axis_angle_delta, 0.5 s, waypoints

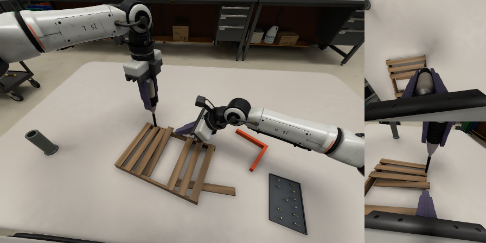R 510 61 41, 22 66 -72, 95 -31 1, 0. L 541 165 159, -3 1 -100, 96 -29 -3, 36. Base. Head 6 48. Camera 147 8 510, 67 7 -74, 11 -99 0

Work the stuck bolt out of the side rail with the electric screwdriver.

right position: -0.3 -0.4 -1.7; rotation: -0.83 0.55 0.00 2.1
left position: 0.1 0.1 -0.1; rotation: 0.86 0.51 -0.01 0.3; gripper: 0.0
base: 0.0 0.0 0.0
